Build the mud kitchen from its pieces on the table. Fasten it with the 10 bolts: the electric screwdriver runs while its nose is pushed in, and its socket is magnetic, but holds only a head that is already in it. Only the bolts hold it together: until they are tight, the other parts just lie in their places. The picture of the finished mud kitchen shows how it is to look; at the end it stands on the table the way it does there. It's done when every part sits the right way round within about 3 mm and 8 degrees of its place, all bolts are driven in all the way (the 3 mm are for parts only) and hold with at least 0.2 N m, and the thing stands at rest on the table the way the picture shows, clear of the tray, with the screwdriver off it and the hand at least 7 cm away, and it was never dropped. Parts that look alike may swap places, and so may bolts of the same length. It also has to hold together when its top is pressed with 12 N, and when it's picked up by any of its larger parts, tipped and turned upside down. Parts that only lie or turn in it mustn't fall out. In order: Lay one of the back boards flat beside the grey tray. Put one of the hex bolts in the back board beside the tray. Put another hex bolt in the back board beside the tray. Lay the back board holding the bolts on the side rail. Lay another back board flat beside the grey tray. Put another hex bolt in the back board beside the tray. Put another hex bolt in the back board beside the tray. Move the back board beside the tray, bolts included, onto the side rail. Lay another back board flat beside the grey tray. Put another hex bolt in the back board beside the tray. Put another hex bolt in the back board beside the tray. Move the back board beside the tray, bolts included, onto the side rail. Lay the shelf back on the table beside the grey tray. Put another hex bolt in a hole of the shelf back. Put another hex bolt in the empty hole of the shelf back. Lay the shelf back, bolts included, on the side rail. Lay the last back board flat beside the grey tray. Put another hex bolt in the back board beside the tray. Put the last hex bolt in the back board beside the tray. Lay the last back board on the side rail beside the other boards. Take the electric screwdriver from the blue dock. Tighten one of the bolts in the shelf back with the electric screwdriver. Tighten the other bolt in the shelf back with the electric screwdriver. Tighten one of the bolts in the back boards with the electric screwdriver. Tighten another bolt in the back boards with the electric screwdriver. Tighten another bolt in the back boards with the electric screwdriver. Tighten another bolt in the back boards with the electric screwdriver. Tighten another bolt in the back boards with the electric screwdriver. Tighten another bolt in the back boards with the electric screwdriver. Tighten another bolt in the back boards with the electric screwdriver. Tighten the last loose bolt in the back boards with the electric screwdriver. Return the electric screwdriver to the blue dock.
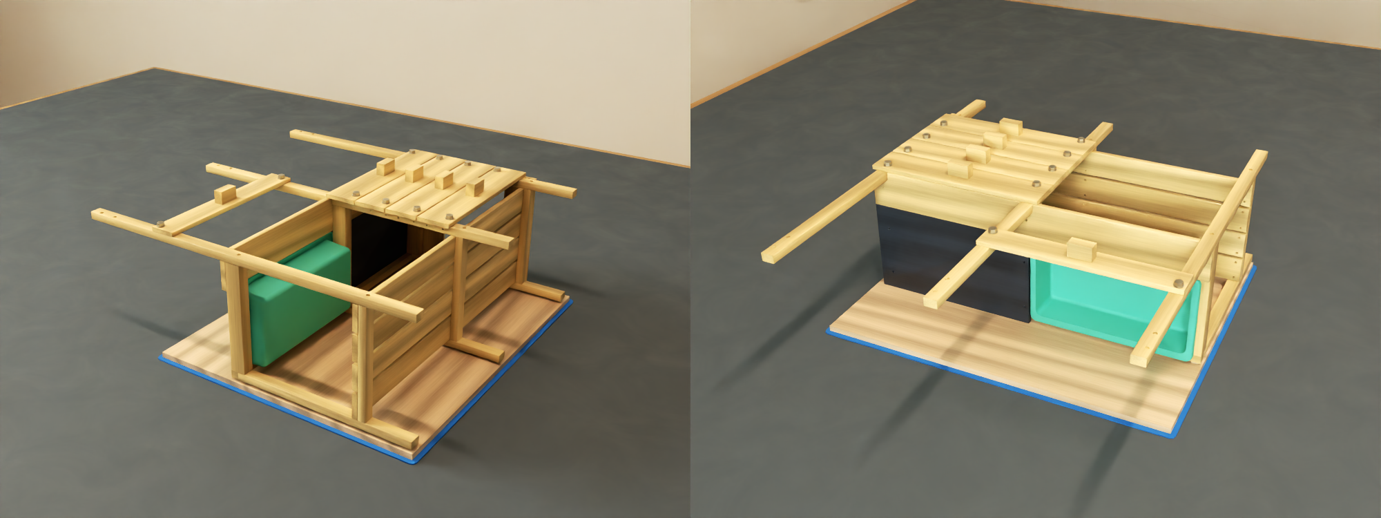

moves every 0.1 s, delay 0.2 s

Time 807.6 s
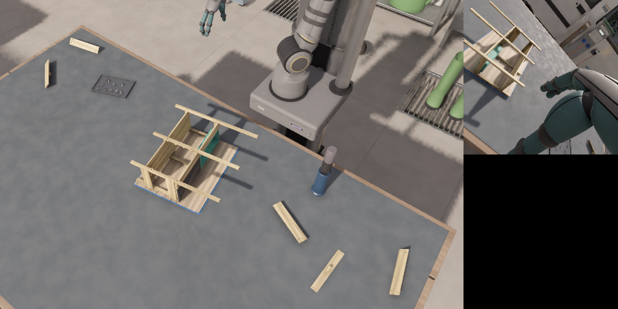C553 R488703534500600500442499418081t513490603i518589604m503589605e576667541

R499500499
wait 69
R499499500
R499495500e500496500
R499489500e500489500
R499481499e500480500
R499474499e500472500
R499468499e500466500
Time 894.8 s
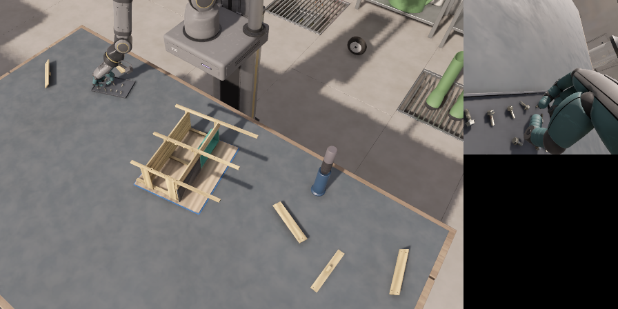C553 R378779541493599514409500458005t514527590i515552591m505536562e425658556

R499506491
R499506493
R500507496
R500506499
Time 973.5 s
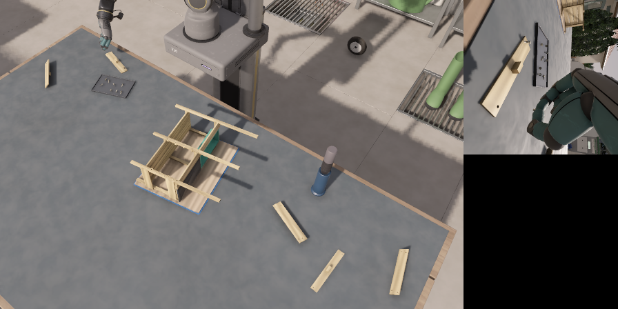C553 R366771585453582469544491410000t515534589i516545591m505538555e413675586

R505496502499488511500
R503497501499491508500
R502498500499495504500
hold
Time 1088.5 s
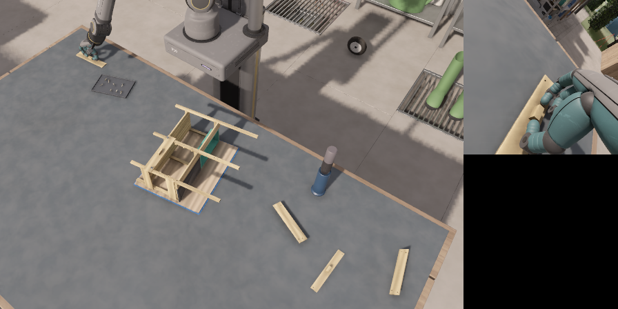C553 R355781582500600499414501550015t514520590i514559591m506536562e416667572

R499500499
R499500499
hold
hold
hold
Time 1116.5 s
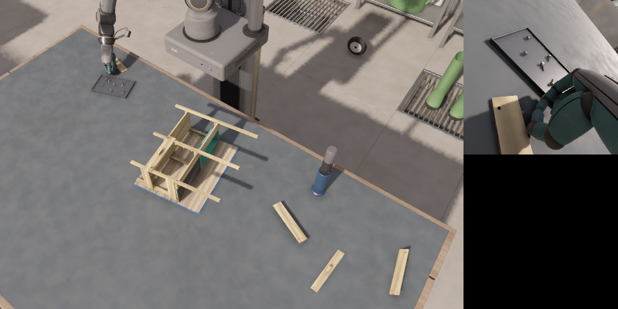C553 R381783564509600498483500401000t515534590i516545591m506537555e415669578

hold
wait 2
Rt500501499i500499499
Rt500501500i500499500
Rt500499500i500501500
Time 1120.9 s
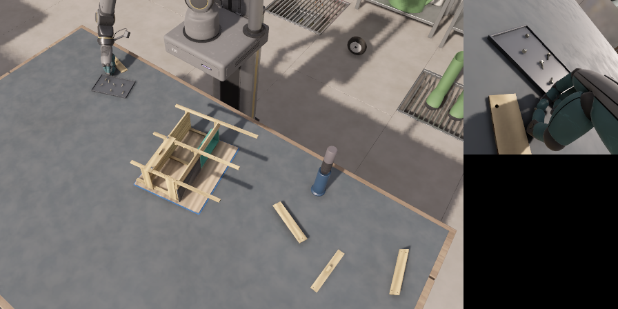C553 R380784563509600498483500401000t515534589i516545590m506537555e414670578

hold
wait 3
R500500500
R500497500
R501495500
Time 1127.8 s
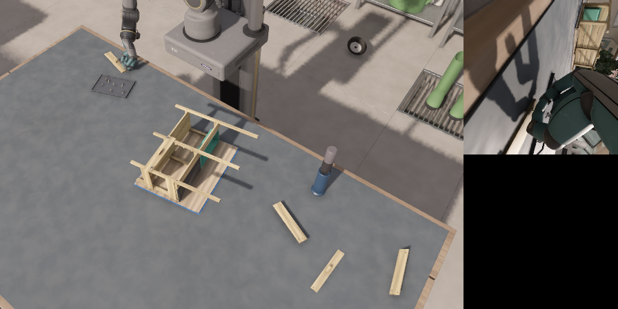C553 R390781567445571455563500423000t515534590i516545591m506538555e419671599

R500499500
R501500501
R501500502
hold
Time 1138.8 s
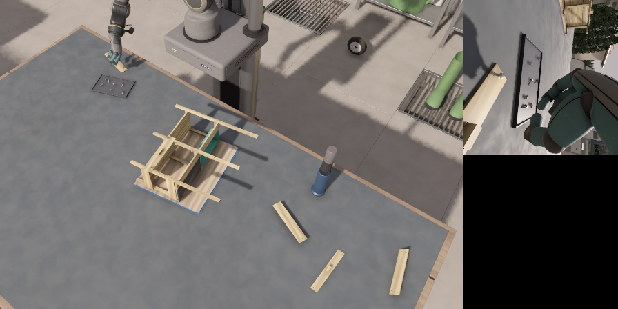C553 R378771563446579472539494408001t515529589i516548589m505537560e422663593

R483501490500518493500
R484500489500519492500
R485499489500519492500
R487499490499519493500
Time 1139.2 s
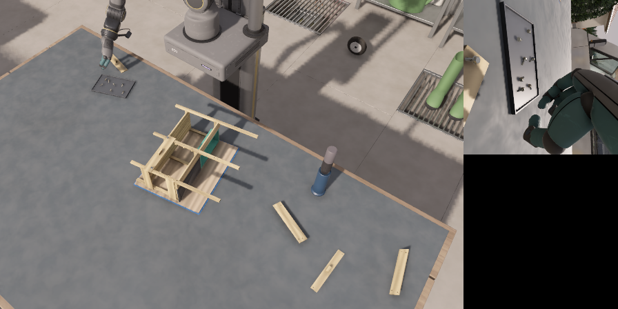C553 R372772560449584483519492402005t515526591i515552591m505537562e421663590

R488499491499520493500
R490499492499520493500t500501500
R492500493499520493500
R495500494499519494500
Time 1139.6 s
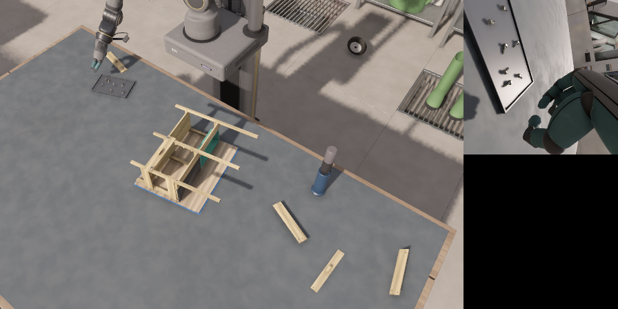C553 R366772557456590496491491401006t515526591i515552591m505537562e421662587

R498501495499519494500
R501501496498519494500
R504500497498518494500
R506499498498518494500
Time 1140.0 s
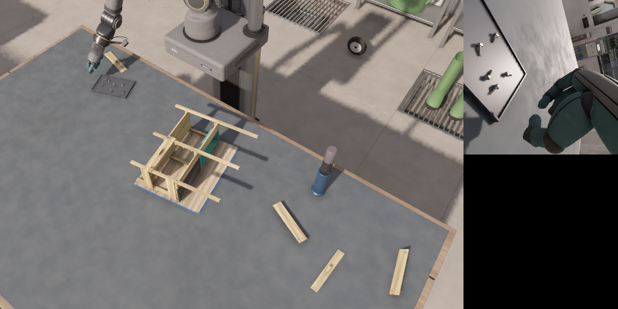C553 R364773555463593504468491406005t515527591i515552591m505537562e421660585

R508499498499518494500
R510500499498518494500
R512501500498518494500
R514501501498518494500
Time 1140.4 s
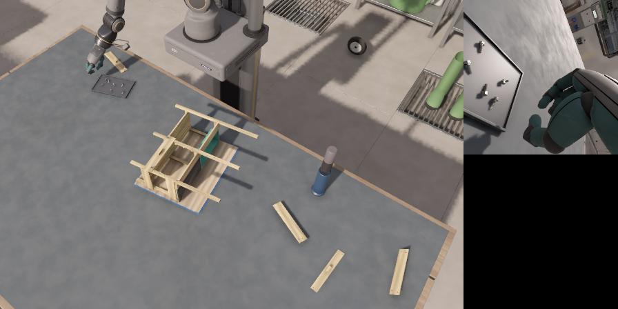C553 R367773554473596510444493417005t515527591i515552591m505537562e423658581

R515502501498519494500
R515502501498518495500
R515504501498517495500
R513506500499514496500
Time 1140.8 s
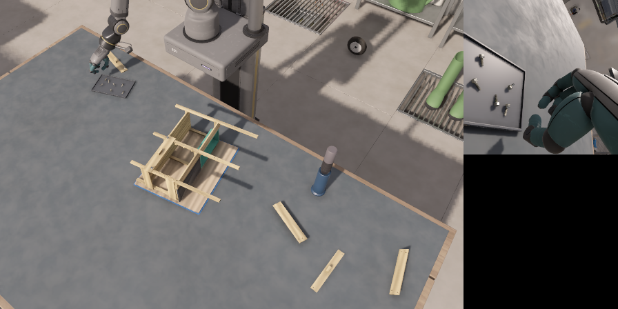C553 R372773555483598513426496433005t515527591i515552591m505537562e425655575

R509509496499509497500
R506511493500505498500
R503509493
R501506495
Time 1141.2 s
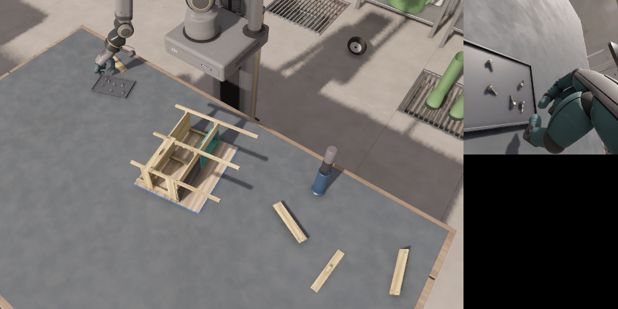C553 R377776555491599513415499448005t515527591i515552591m505537562e425655570

hold
R500501499
hold
hold
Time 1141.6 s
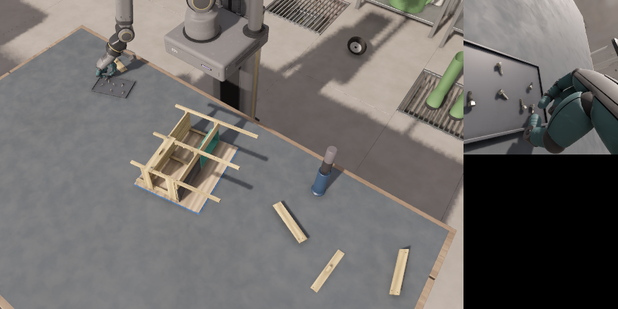C553 R378778553492599513414500449005t515527591i515552591m505537562e424657568

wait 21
R500500499
R500502496t500502499i500498499
R500504493t500505497i501495498m500500498
R500506491t501509495i502491496m500500497
R500507492t501512494i502489494
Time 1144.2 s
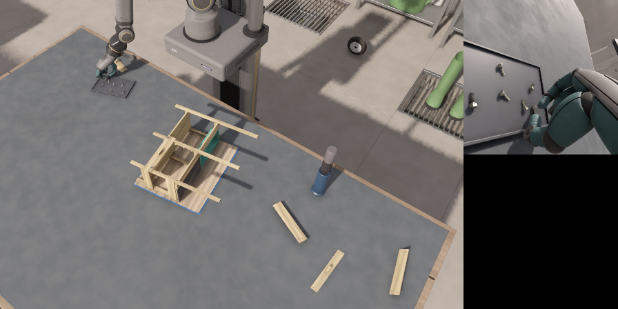C553 R378779552492599513414500449004t515528590i515551591m505537562e424657567

R500507494t501508497i501493497m500500497
R500507497t499495504i499505504m500500502
R500505499t499494503m500499503
R500503500
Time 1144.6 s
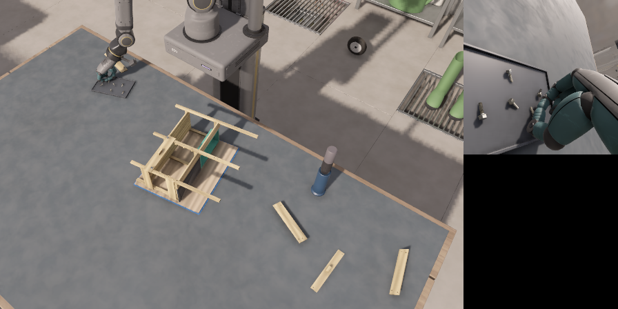C553 R379781550492599513414500449000t515535588i516544588m506537558e423659565

R500504500t500494503m500500502
R500505500
Rt501496503
Rt500500501
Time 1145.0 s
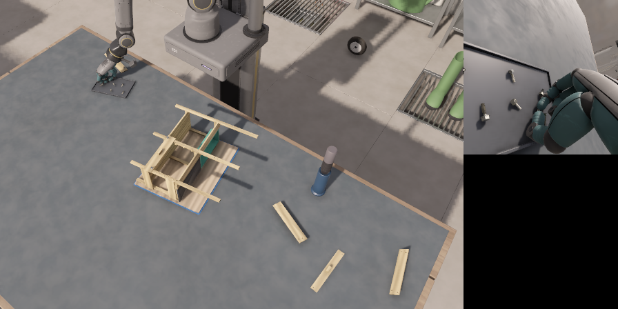C553 R379782549492599513414500449000t514530589i515549592m506536562e422660564

Ri499502501
hold
hold
hold
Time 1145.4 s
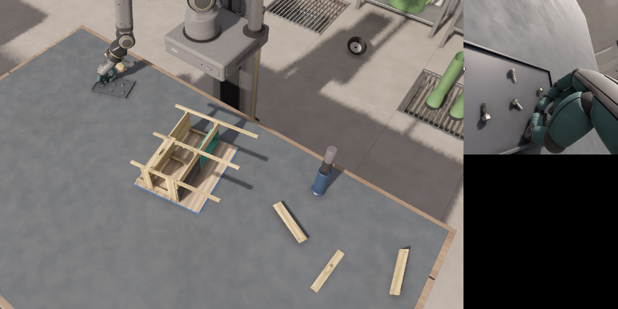C553 R379783549492599513414500449001t514529590i515549591m506536562e422660564

Rt500502499i500499500m500500499
Rt501505498i501496499m500500498
Rt501506497i501495498m500500497
Rm500500497
Rt500503499i500497499m500500497
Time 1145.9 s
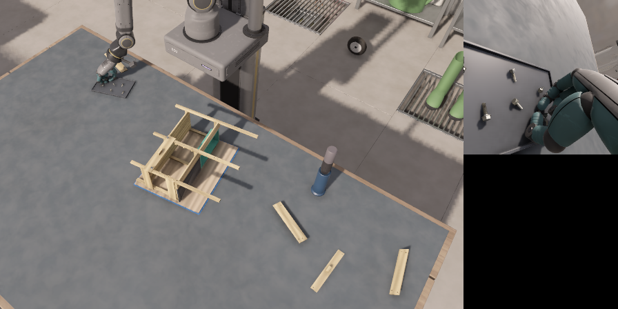C553 R378783549492599513414500449000t515531590i516548590m506536562e422661564

Rt500501500i500499501m500500497
hold
Rt500501500m500500498
Rt500502500i500499501m500501498
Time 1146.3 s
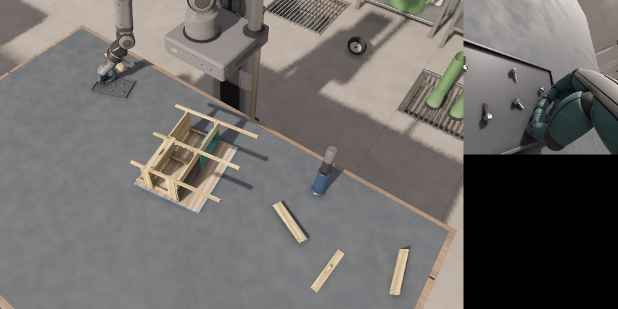C553 R379783549492599513414500449000t515534588i516544589m506536558e421661564

Rt500503499i500498500
R500500500t500504499i500497500m500501498
hold
Rt501504498i501497499m500500498
Rt501505498
Ri501496498m500500499
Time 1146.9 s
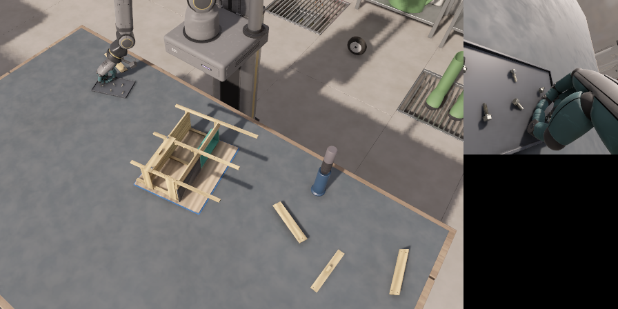C553 R379783549492599513414500449000t515535589i516543590m506537555e422661564

hold
R500501499
R500502499
hold
hold
R501502499500500500500
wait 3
R500500499t501504498i500497499
R500496499t501503499i500498500
R500493499
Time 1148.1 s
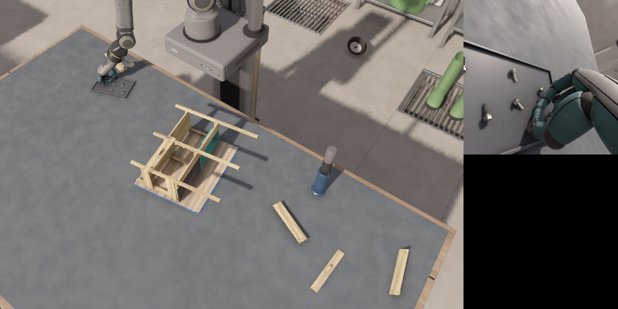C553 R379783549492599513414499449000t515535589i517543590m506538553e422661564

R500491499t500503499
R500492500i500498499m500500501
hold
R499498500
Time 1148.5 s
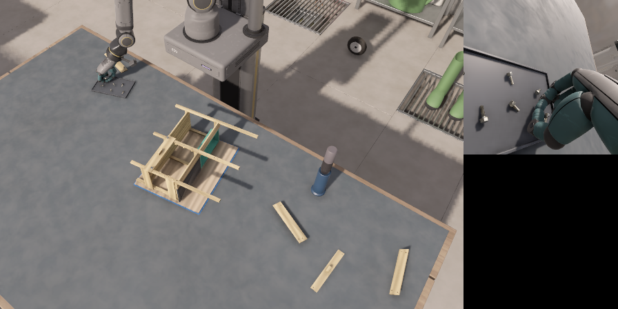C553 R379780549492599513414500449000t515535590i517544591m506538553e423659564

Rm500500501
hold
Rt501502499m500500501
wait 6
Rm500500501
hold
hold
hold
hold
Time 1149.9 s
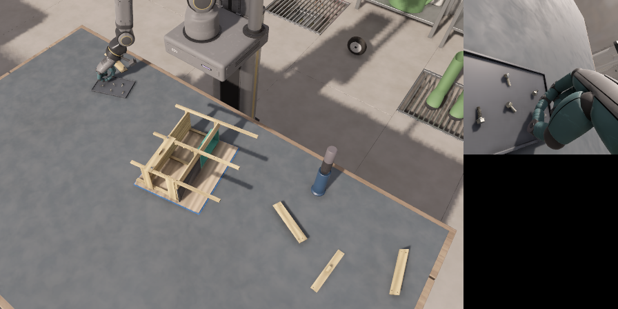C553 R379780549492599513414500449000t515535590i516544591m506537555e424658564

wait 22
R500499500t500504498i500497498
R499493499t501509495i501492495
R497488499t502510494i502491494
R492484501500500501500t501506496i501495497m500499502
R489486505t500500499i499500499m500499504
R495492512t500492501i498508501m500500505
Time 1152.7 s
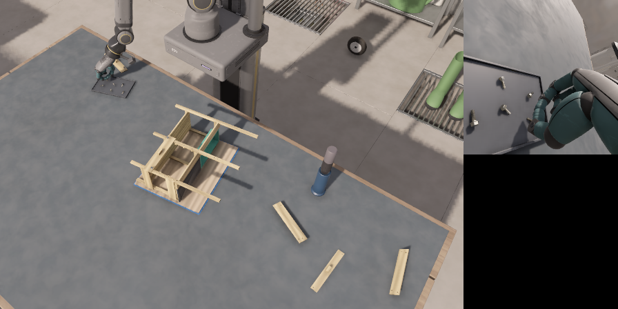C553 R378777549492599513414500449000t514536590i517543591m506537556e425656565

R503500516t500492501m500500505
R508507512i499507501m500500503
R507511504500500499500
R503511497i500501500
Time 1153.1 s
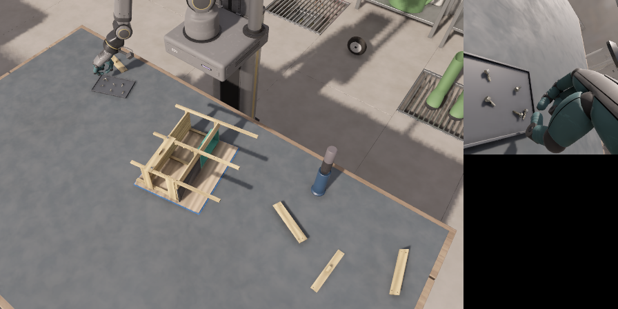C553 R376774552491599513414499449000t514530590i515549591m506537561e426654568

R501509495
hold
hold
hold
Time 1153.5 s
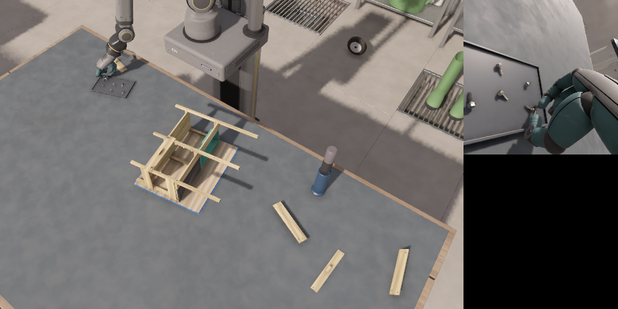C553 R378778553492599513414500449005t514527591i515552592m506537562e424657567

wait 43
R500498499
R499492499
R498487498499499500500
R493485496496496501500
R488487493493492501500
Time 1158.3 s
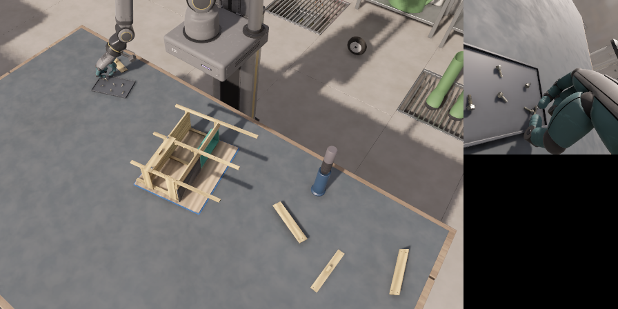C553 R378777552492599513414500449005t514527591i515552592m506537562e424656567

R484492492491489501500
R485497492490487500500
R492499497490486498500
R500499504490486497500
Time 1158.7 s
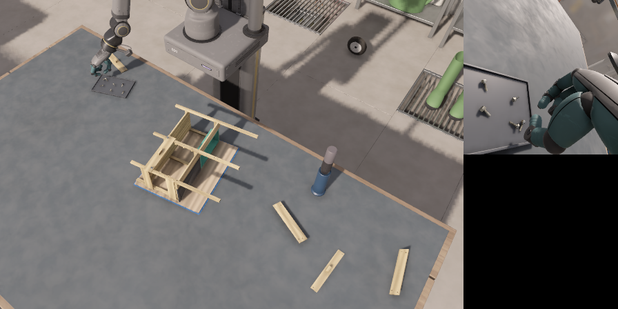C553 R374773549490599504420494441005t514527591i515552592m506537562e425655574

R506496510491487495500
R508493512492487494500e512514557
R506487514494488493500
R505482515497489490500
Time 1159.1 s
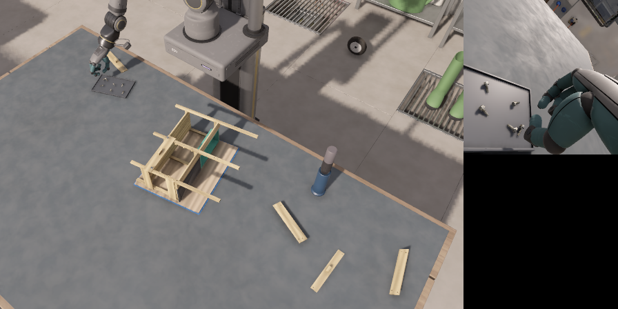C553 R374773550494600492429490430005t514527591i515552592m506537562e424659592

R505480513500490488500e504481475
R504482510501492489500
R502487507501494492500
hold
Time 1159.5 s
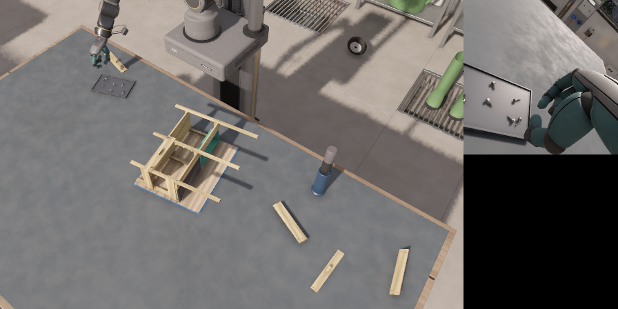C553 R376766555509599488440496420005t514527591i515552592m506537562e427657596

R500498501501499498500
hold
hold
hold
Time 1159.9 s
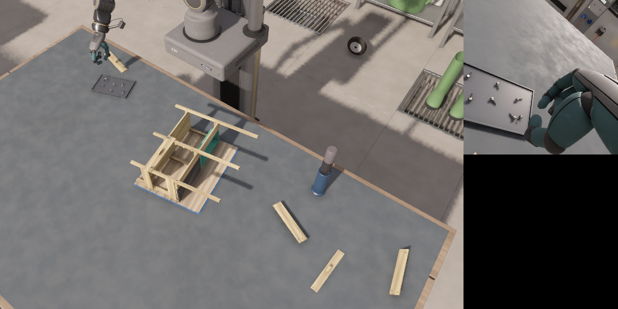C553 R377764557514598489443499418005t514527591i515552592m506537562e428655592

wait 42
R500500499
R499500497499500501500
R499502493499501502500e498501495
R498504490499502504500e496501490
R497506488499503505500e495500486
R496508488500504507500e495501485
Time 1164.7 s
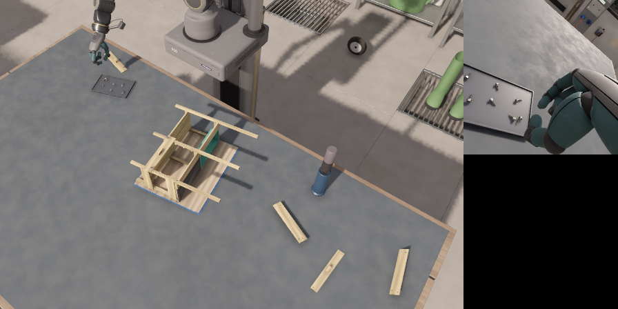C553 R376764556513598489443498418005t514527591i515552592m506537562e428655591

R495510490502505508500e495501483
R495512494504506509500e495501481
R496513499507507509500e495500480
R497513504509507508500
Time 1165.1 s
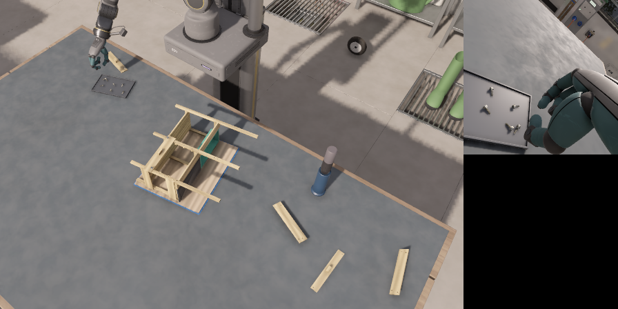C553 R375766552506599487440494420005t514527591i515552592m506537562e426655585

R498513508511507507500e498500481
R499512510511507506500
R501510511511506504500
R501506510509504503500
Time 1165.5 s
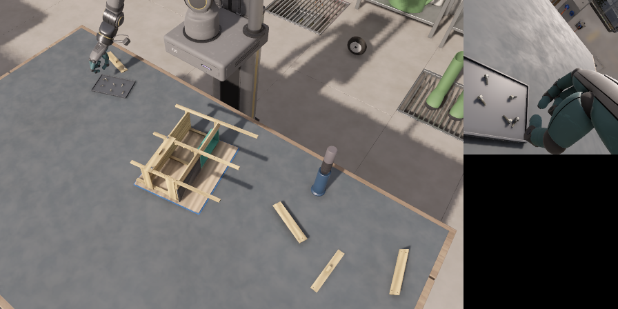C553 R373772553494600498433494426005t514527591i515552592m506537562e424656579

R501504507506503502500
hold
hold
R500500500
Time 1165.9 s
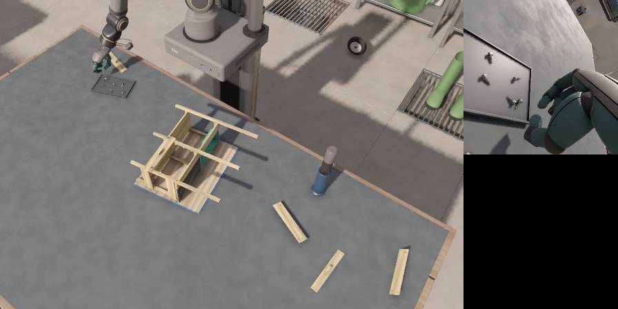C553 R374774557489599509429499429005t514527591i515552592m506537562e424656573

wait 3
R500500499
R500502498
R501505495
R502509493
